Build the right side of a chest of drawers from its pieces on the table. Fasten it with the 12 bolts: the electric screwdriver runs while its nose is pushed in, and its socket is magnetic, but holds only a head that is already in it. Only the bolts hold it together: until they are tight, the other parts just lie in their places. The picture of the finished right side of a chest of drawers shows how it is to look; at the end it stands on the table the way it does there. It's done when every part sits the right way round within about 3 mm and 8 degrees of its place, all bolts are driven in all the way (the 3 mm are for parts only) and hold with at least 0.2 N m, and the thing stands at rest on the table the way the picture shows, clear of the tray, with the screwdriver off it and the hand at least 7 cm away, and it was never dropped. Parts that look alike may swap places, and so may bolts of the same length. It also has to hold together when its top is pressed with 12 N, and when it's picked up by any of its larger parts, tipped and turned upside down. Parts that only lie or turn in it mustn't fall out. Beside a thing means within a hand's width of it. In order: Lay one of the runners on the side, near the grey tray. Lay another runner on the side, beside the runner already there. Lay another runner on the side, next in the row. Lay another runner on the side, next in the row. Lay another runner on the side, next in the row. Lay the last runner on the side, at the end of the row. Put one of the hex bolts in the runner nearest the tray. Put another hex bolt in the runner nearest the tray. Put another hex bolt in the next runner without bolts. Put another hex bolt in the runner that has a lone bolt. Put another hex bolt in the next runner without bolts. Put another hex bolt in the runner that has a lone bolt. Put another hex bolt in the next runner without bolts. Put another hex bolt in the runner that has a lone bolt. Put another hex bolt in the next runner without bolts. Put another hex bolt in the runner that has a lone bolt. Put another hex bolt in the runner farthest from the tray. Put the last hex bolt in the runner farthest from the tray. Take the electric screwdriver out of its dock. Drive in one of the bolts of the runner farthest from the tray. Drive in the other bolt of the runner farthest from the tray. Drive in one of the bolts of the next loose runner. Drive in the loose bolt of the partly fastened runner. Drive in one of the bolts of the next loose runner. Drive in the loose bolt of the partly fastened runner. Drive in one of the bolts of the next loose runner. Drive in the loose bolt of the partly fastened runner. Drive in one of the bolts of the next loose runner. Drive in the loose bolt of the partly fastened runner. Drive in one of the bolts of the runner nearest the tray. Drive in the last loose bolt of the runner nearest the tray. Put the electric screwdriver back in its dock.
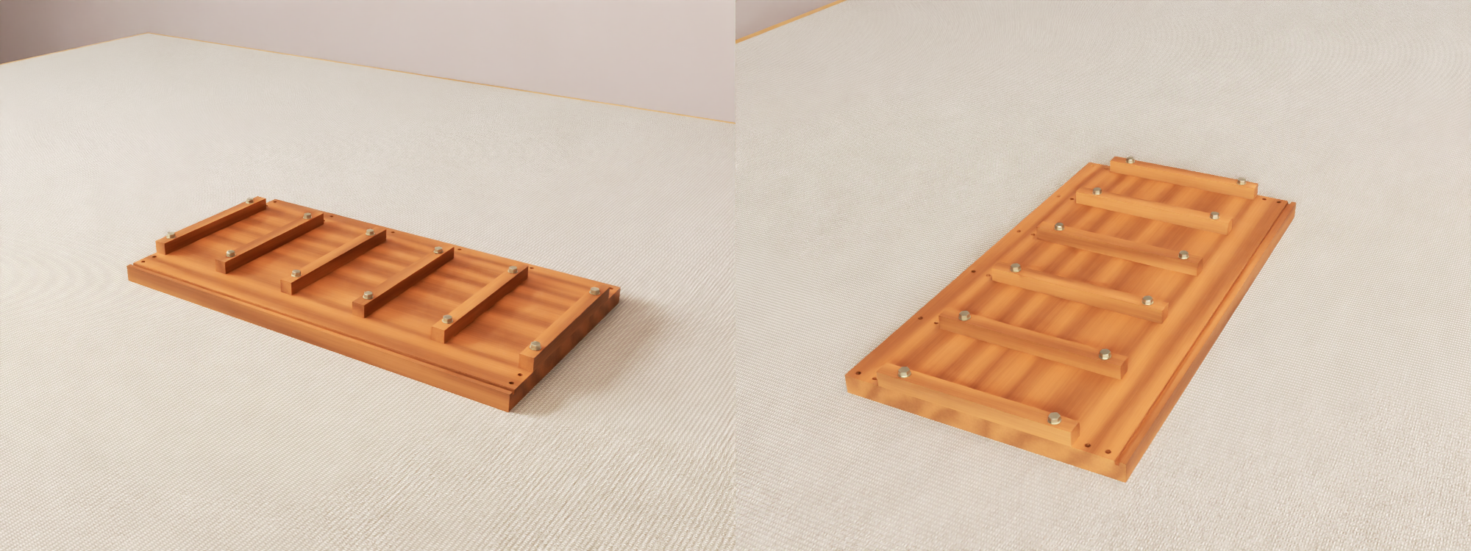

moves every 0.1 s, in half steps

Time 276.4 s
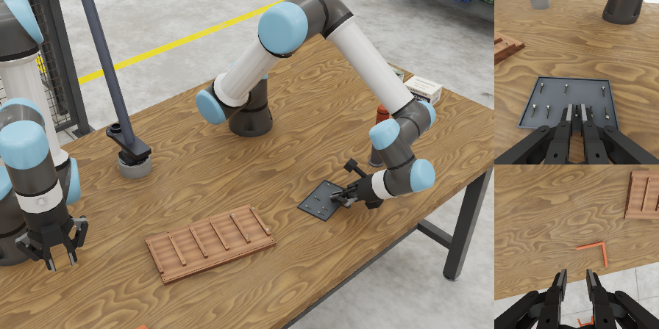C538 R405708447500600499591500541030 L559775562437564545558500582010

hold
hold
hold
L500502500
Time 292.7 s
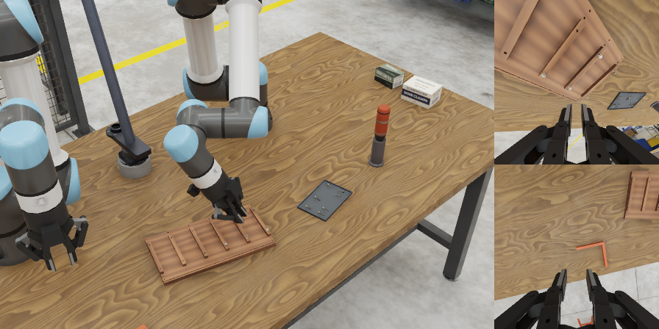C538 R405708447500600499591500541030 L492755525544590507542473587014

L538498519514556506500
L539496520514556503500
L538494521514556500500
L538496521514556500500
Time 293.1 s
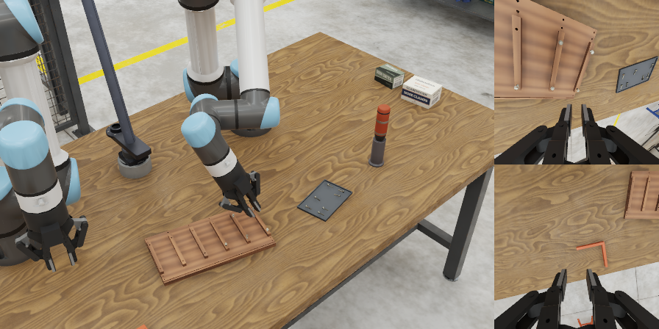C538 R405708447500600499591500541030 L501754529543590498574466558014

L539500520514556497500
L538502521514554494500
L538500524514556494500
L537502523514556492500
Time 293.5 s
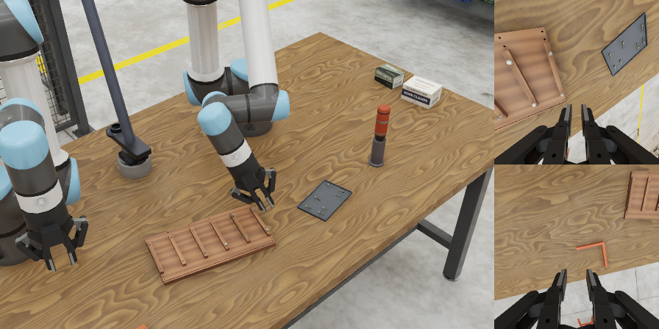C538 R405708447500600499591500541030 L508754534542590491589461523014

L537502520514556489500
L535502521514554489500
L535500521516554487500
L535502521516554485500
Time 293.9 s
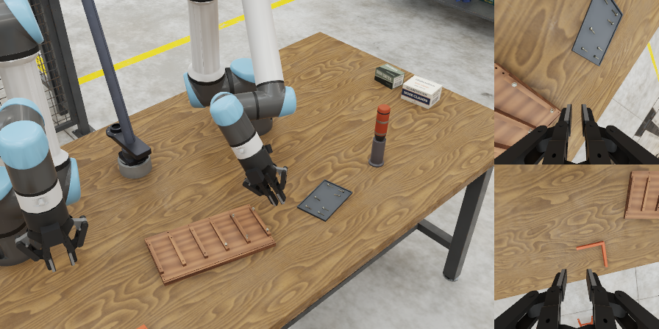C538 R405708447500600499591500541030 L517755539544588481584452476014

L537502523514552483500
L537502523516552482500
L535504521517552480500
L537504520518550479500
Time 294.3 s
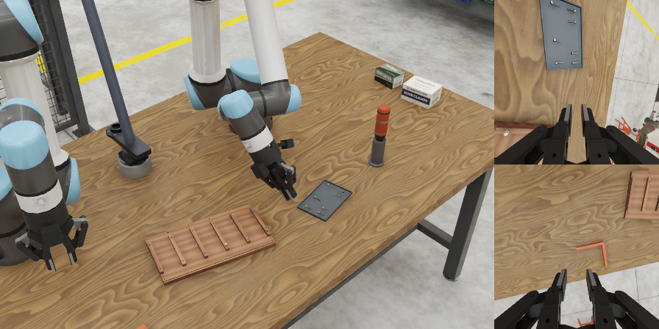C538 R405708447500600499591500541030 L525755544547584473561448440014

L537504520519550476500
L532504519517550475500
L532506519519548473500
L534508517520546472500
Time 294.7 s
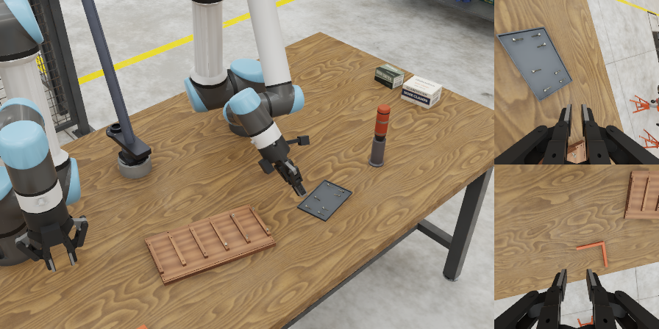C538 R405708447500600499591500541030 L533756548551579467523450417014

L534512517521546470500
L532514519521544470500
L532514519523544469500
L531514517524544468500
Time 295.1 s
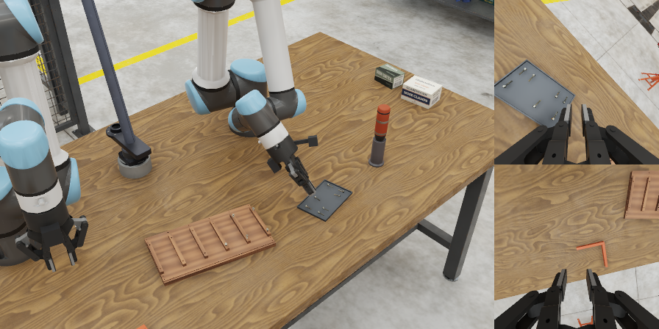C538 R405708447500600499591500541030 L540759552555574461483465408014

L528518517524542468500
L527522516524540468500
L524526513523538466500
L518532510521532470500
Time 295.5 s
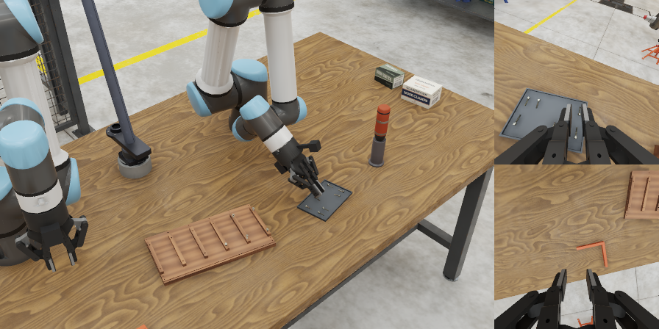C538 R405708447500600499591500541030 L545763555560567457450489414014

L514536506517524475500
L511532503510514484500
L507530504
hold
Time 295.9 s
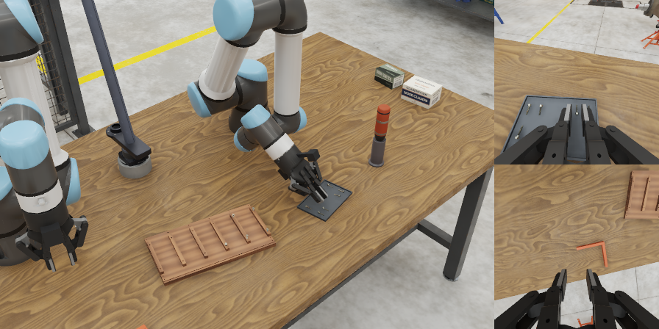C538 R405708447500600499591500541030 L547770557562565456442500418014

L500506500
hold
hold
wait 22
L500502500500500500503
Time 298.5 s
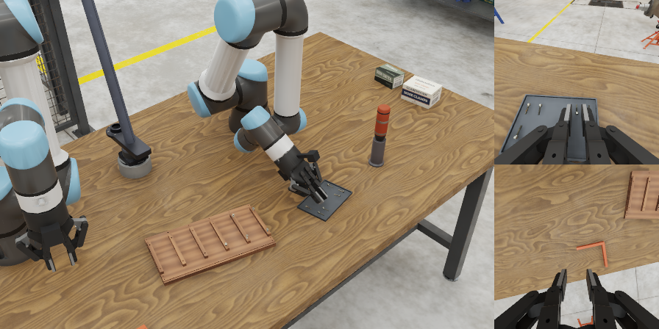C538 R405708447500600499591500541030 L547770556562565456442500418014

L503508497
L506514494500498500495
L507518493
L507520493500498500500
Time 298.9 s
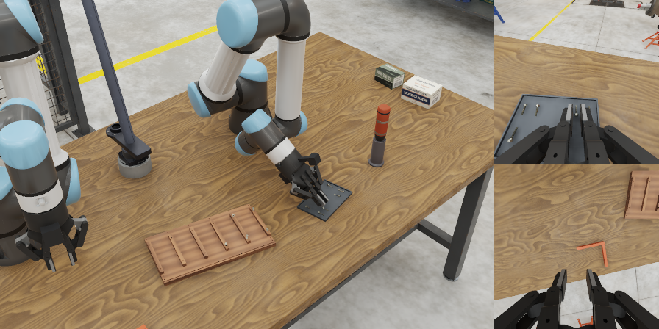C538 R405708447500600499591500541030 L548773555563565456443500418011

L507516496
L503510497
L500506500
L500506500
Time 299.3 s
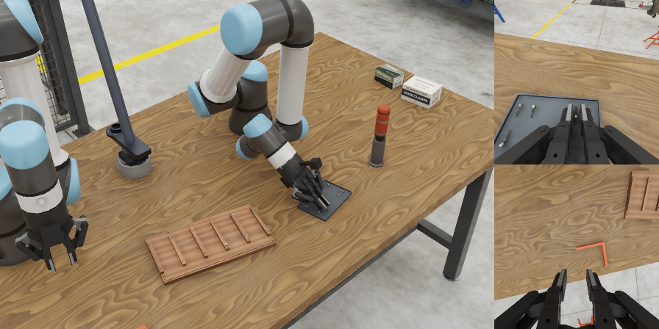C538 R405708447500600499591500541030 L549775555563565457443500418011

hold
hold
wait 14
L500504500500500500495
L500504500500500500495
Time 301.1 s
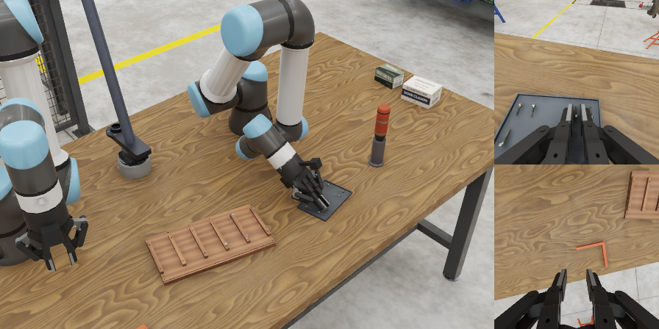C538 R405708447500600499591500541030 L549775555563564457443500417010

L500504500500500500494
hold
hold
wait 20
L500496500
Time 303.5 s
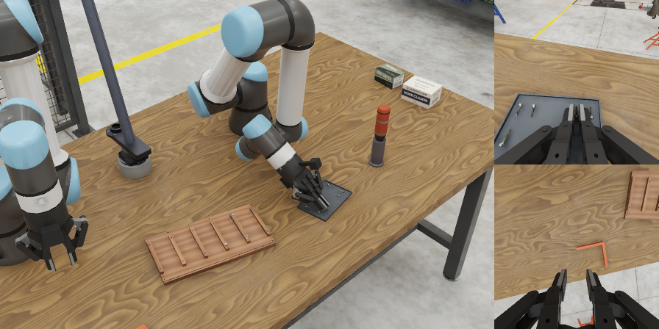C538 R405708447500600499591500541030 L549775555563564457444500417006

L499486499
L493470499501498504500
L489454500501496510500
L473450496503490523500
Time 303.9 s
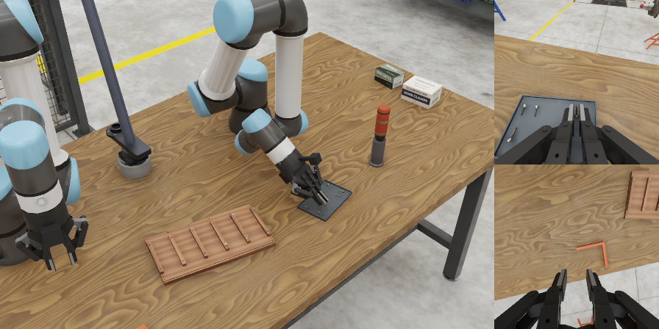C538 R405708447500600499591500541030 L548769555562566458445498417006

L448452490504482538500
L427462488508478548500
L417470487507478552500
L411478484507478552500
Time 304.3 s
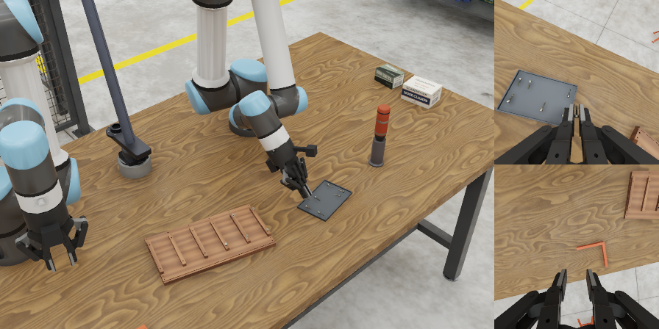C538 R405708447500600499591500541030 L534761552544584468461486409006

L405482481508478554500
L403488481507478555500
L401492480505478554500
L401496480505478554500
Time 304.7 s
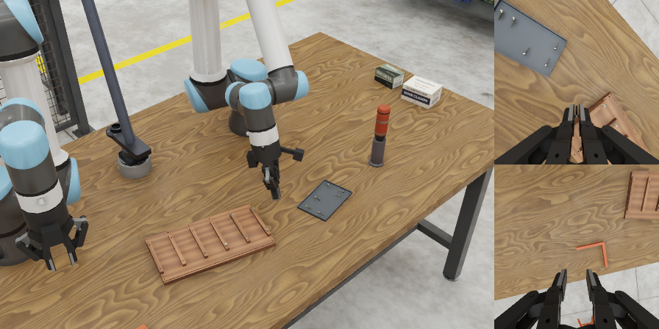C538 R405708447500600499591500541030 L513758547514596477484479403006

L401498480505476554500
L405502481505476554500
L407502480504478552500
L410506480504478552500
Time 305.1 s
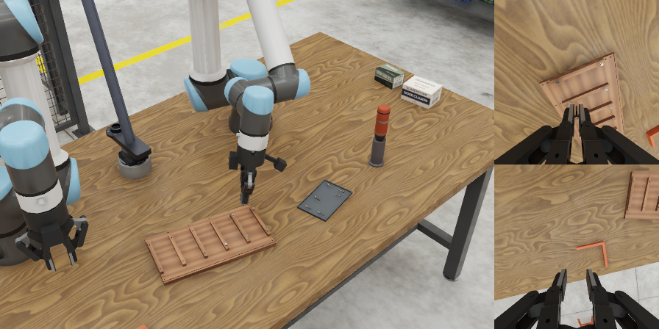C538 R405708447500600499591500541030 L491758543481596480510482402006

L415516483504478552500
L431532487504480550500
L453544490503484540500
L473546493501490527500
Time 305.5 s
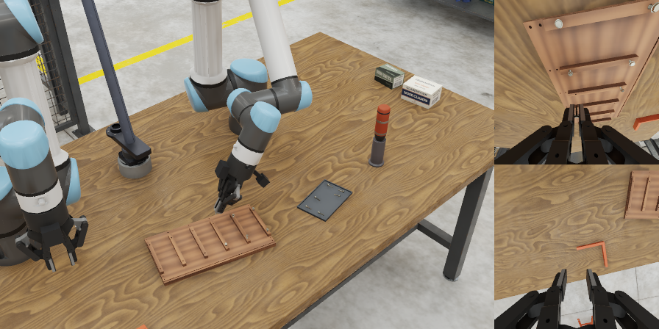C538 R405708447500600499591500541030 L476763540453586479529492405006

L490536496499496513500
L500524497
L501512499
hold
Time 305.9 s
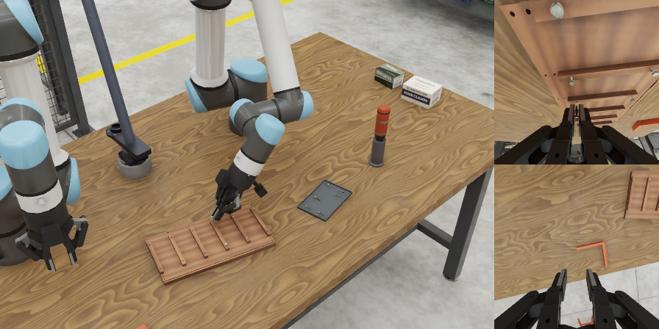C538 R405708447500600499591500541030 L475769540449583478531494405006

hold
hold
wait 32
L500502497503500500500
L501504496508500500500
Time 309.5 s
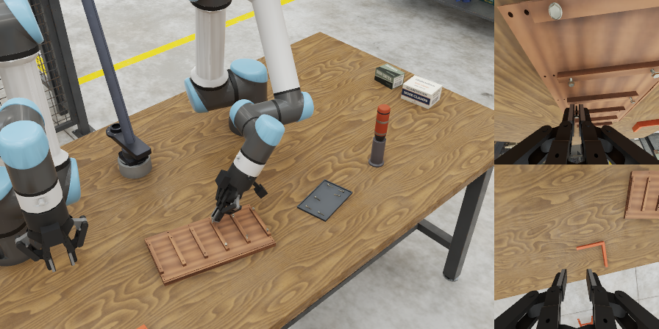C538 R405708447500600499591500541030 L475769539449583479531495405006

L501506499508500500500
L500506500
L500504500
L500502500
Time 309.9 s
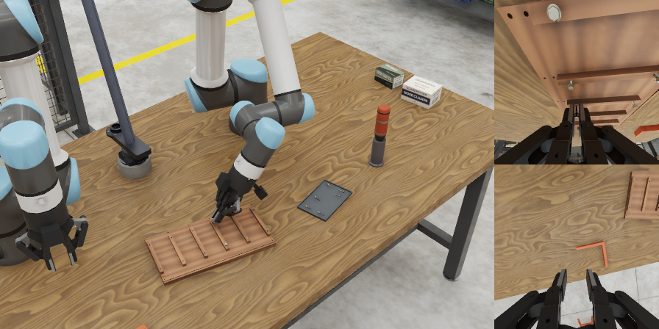C538 R405708447500600499591500541030 L475770539449584481531498405006

L500502500
hold
hold
hold
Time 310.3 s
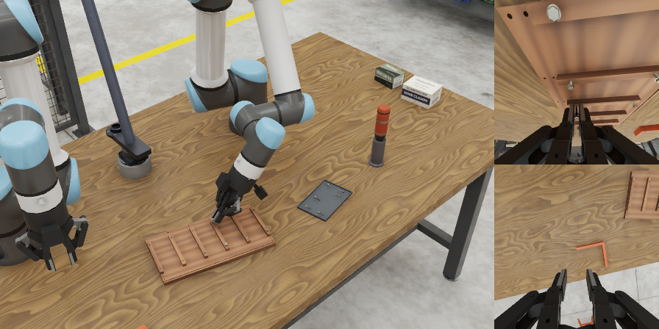C538 R405708447500600499591500541030 L475770539449584481531498405006

hold
L500504500
hold
hold
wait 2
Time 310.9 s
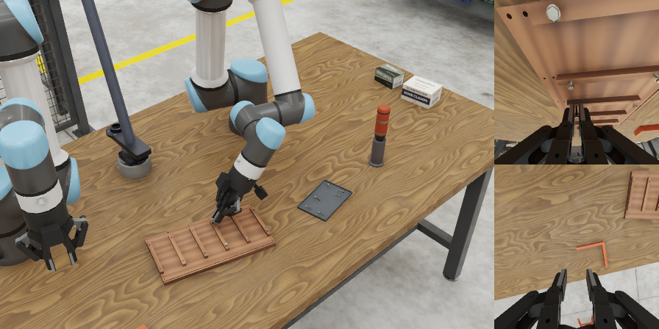C538 R405708447500600499591500541030 L475770539449584481531498405006

hold
hold
hold
hold
